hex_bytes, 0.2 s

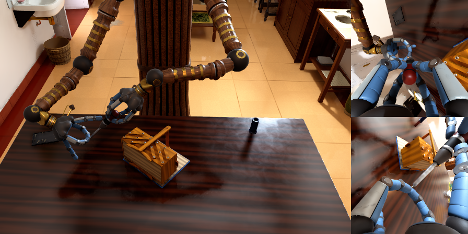R -409 1062 1028, 84 54 -5, 7 -19 -98, 0, tips 0 -7 162, 138 0 164, 0 7 162, -138 0 164. L -285 935 1064, -73 65 -19, 42 66 62, 28, tips 0 23 177, 22 0 177, 0 -24 178, -24 0 178. Base. Camera 1982, 1 66 75, 100 -2 0

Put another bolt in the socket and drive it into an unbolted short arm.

800800800800800800FFF8008008008008008008008008008008008007FA7FF81F800800800EF6800800800800800800800800800800800800800800800
